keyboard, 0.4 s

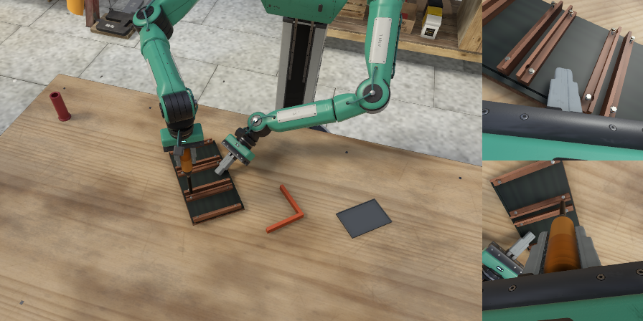R -156 913 755, 0 100 -1, -97 0 -22, 33. L -69 1092 856, -66 51 -55, -64 0 77, 0. Base. Camera 1122, 0 77 64, 100 0 0

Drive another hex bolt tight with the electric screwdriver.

R> x10 L> z3
